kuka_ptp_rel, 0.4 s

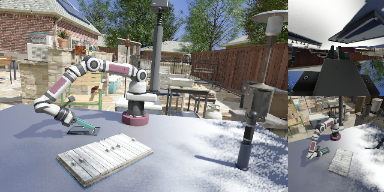R joints 48 74 62 -37 129 -37, 233 -204 39, -45 73 -52, -86 -51 3, 11. Camera 1064 57 396, -98 -1 -21, -3 100 7

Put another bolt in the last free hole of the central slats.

PTP_REL {A1 0.05, A2 2.04, A3 -2.13, A4 -1.94, A5 2.08, A6 -3.52}
